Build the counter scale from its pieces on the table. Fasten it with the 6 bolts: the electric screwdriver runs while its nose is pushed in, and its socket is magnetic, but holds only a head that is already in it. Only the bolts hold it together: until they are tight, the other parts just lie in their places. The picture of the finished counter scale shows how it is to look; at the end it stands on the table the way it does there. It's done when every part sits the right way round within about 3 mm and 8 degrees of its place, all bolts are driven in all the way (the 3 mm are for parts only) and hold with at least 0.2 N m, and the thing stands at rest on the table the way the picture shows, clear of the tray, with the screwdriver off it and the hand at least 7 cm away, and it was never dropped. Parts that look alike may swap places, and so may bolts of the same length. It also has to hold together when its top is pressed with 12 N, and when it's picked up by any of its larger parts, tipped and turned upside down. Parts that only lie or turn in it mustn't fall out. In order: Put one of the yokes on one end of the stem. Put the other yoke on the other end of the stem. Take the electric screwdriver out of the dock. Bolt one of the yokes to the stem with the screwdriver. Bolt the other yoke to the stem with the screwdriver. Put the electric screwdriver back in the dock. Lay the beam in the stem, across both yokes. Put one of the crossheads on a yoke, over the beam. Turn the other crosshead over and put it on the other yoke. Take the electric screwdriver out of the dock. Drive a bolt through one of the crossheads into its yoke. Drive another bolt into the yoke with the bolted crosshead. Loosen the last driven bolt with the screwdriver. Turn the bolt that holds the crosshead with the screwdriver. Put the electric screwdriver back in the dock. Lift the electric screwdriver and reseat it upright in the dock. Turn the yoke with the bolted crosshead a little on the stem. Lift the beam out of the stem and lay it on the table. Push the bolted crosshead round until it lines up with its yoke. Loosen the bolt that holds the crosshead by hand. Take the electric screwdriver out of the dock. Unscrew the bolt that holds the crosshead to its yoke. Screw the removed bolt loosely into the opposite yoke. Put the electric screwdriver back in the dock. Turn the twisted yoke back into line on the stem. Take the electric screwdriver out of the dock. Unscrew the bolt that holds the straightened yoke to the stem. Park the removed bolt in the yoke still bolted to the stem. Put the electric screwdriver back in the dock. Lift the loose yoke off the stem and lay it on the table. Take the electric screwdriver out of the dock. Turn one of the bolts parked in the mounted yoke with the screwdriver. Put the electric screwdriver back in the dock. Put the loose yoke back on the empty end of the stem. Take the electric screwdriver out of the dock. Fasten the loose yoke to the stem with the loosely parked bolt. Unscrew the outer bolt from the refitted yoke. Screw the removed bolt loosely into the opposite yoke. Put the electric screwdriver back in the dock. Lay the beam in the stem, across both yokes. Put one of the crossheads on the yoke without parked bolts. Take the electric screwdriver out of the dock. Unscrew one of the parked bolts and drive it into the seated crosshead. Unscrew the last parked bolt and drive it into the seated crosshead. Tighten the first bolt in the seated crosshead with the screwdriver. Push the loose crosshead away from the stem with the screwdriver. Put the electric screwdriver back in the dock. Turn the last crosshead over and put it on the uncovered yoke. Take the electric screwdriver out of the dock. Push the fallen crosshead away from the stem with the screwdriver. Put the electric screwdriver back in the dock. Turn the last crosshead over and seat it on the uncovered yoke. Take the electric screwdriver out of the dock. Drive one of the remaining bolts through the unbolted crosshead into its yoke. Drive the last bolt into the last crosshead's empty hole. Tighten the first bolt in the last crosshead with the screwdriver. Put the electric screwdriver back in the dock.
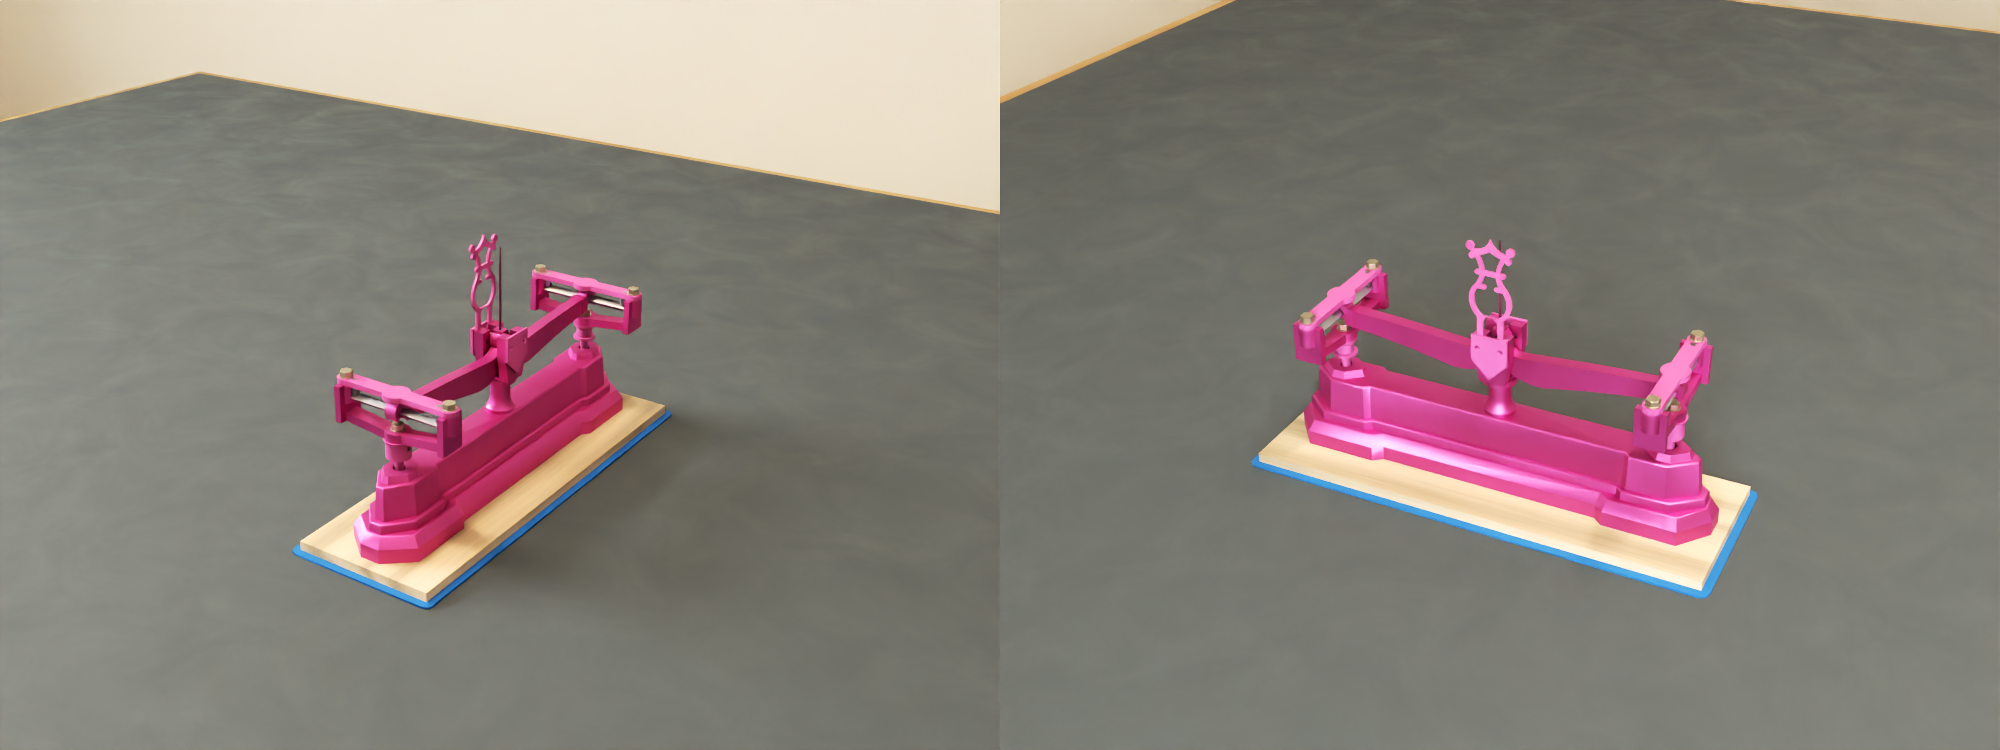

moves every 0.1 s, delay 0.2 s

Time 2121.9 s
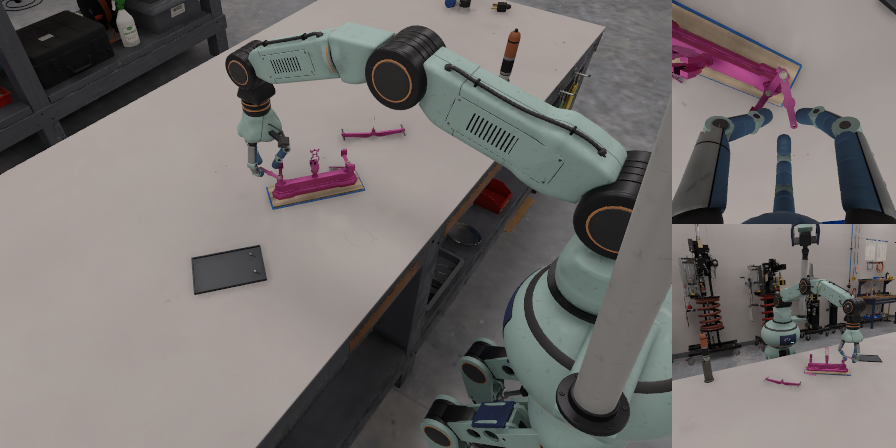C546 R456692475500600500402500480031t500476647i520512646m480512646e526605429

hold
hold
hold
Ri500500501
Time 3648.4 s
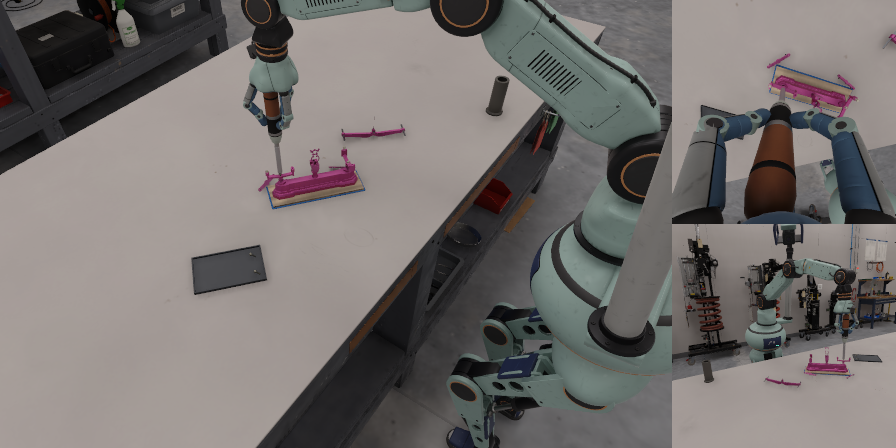C546 R466660472497600502600503506022t500475644i514507642m486507642e547581439

R500502500
R500502499
R500499500
hold
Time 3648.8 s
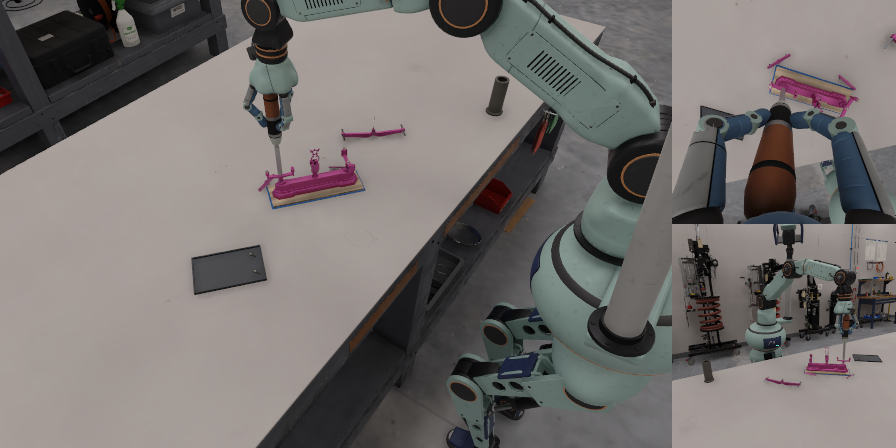C546 R466661472497600502600503506022t500475644i514507642m486507642e547581439

hold
hold
hold
hold
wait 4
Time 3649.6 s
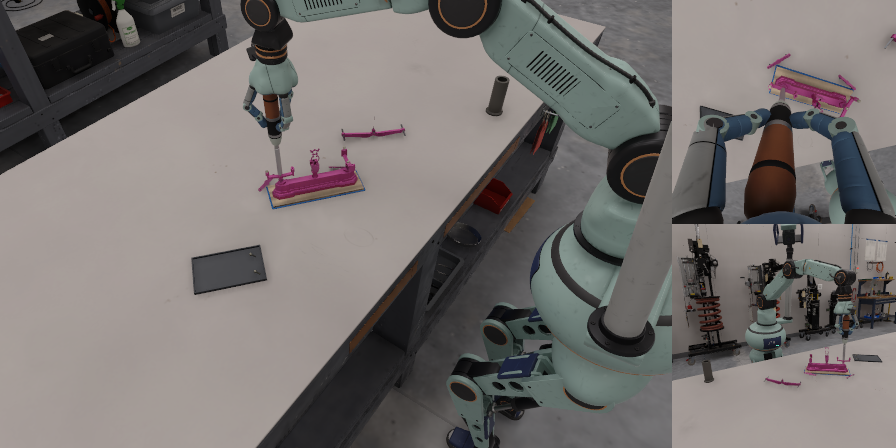C546 R466661472497600502600503506022t500475644i514507642m486507642e547581439

hold
hold
hold
hold
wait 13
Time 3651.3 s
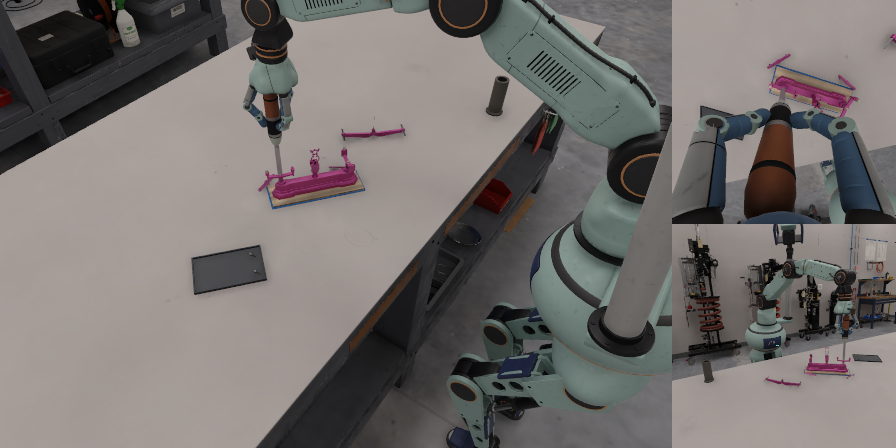C546 R466661472497600502600503506022t500475644i514507642m486507642e547581439

hold
R500499500500495500500
R500500500500487500500
R500500501500475500500
R500500502500464500500
R500499502500458501500
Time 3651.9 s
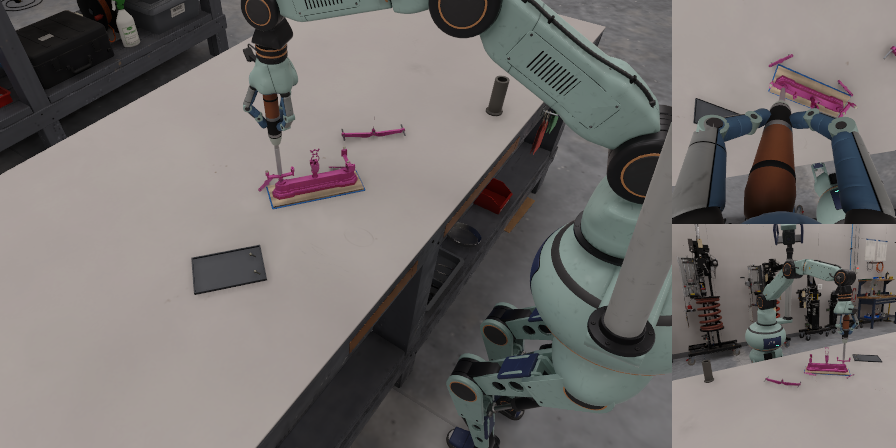C546 R466661472497600501596503527022t500475644i514507642m486507642e547581439

R499498502500456501500
R498498502500456500500
R498498501500456500500t500529484
R499499501500456500500
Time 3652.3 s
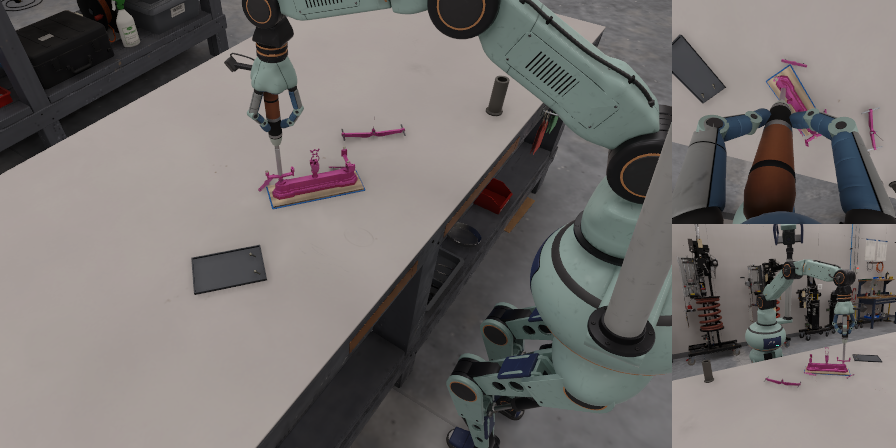C546 R465661473497600498559503581022t500475644i514507642m486507642e547583440

R498499501500456500500
R498498500500456500500t500528485
R498499499500456500500
R498499499500455500500t500528484
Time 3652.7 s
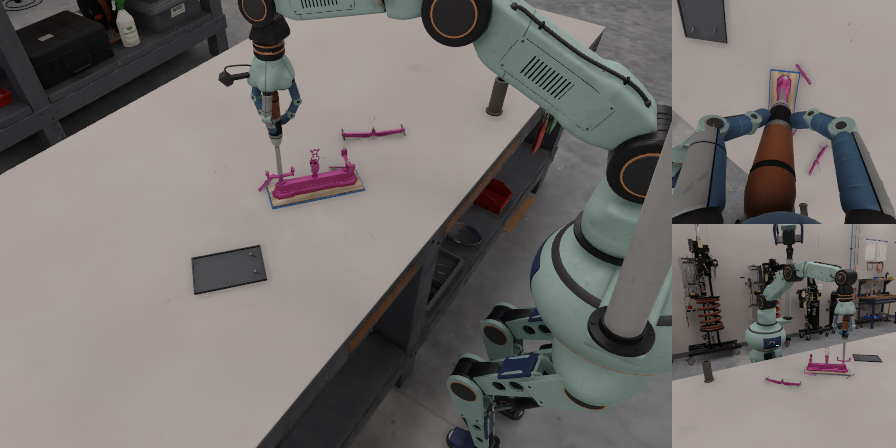C546 R464661473499600497496503600022t500475644i514507642m486507642e545586441

R498499499500456500500t500529484
R499499499500456500500
R499499498500456500500t500528484
R499499498500456500500
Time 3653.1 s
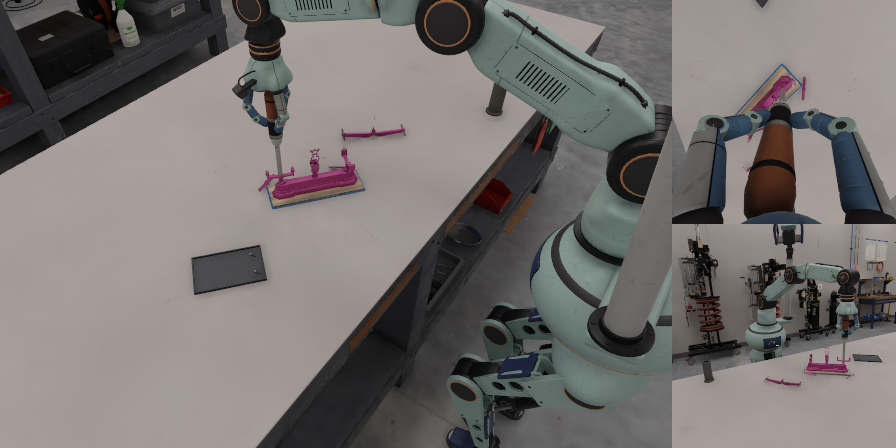C546 R464661473501600496434503575022t500475644i514507642m486507642e543590441

R499499498500455500500
R499499497500456499500
R500499497500456499500
R500499497500456500500
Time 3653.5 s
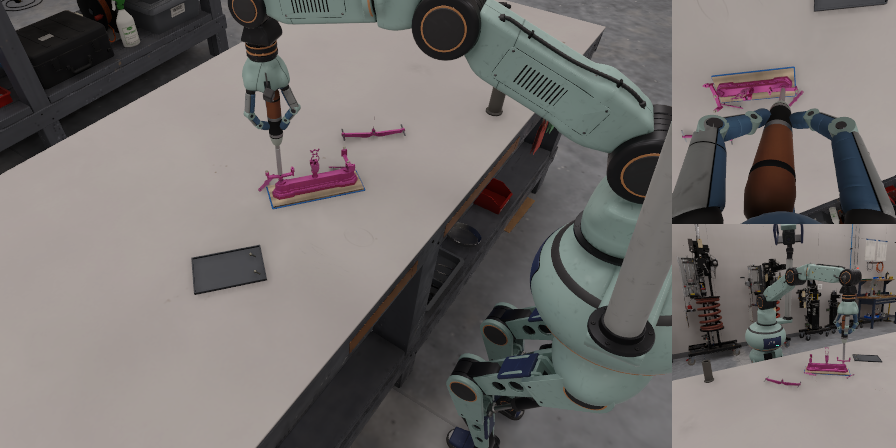C546 R463661472503600498401504517022t500475644i514507642m486507642e542592441

R501499497500457500500
R501499498500456500500
R501499498500456500500
R502499498500456500500
